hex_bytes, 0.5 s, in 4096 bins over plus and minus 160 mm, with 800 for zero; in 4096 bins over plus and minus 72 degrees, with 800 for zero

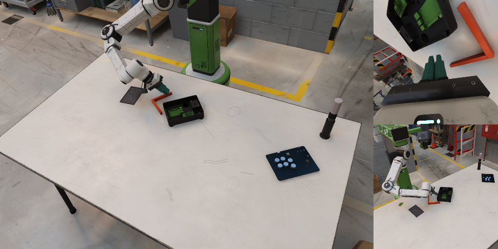R -210 1039 1245, 59 80 6, -80 59 12, 6. Base. Camera 1897, -7 73 68, 100 9 0

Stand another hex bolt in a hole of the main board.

B4C57893A71F7E7BCCF60800800800
